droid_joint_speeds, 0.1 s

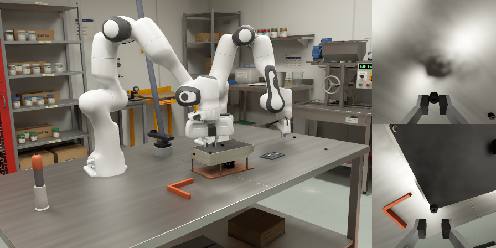R joints 18 6 15 141 -2 32 65, 463 -98 915, 1 1 -100, 50 86 1, 23. L joints -31 15 -8 157 17 8 -11, 335 622 801, 0 0 -100, -71 70 0, 15. Camera 1541 -1150 1297, -75 64 -19, 65 76 -3

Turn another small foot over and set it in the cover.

[-0.07, -0.42, 0.07, 0.07, 0.82, 0.15, -0.55, 0.72, 0.07, -0.44, 0.08, 0.09, 0.04, 0.57, 0.10, 1.00]
